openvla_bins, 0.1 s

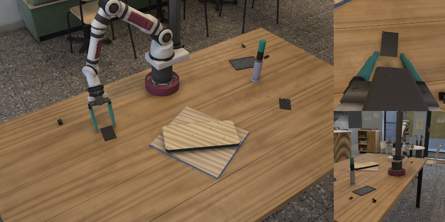R -266 63 1504, 20 95 22, -92 26 -29, 65. Camera 1045, 0 -76 -65

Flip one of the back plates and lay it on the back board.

128 128 128 128 128 128 89
